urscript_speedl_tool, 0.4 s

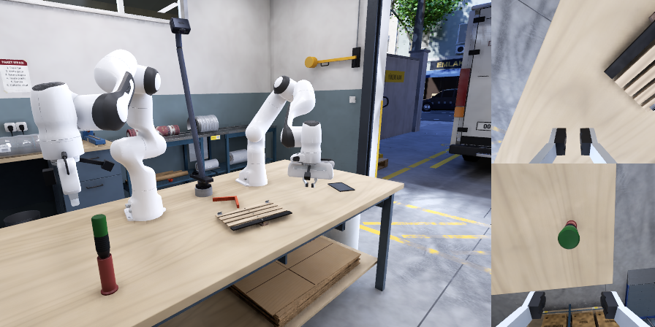R -457 245 703, 3 100 2, 55 1 -84, 62. L 282 405 1237, 0 100 0, -94 0 34, 15. Camera 1316, -1 23 97, 100 3 0

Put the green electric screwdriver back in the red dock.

halt
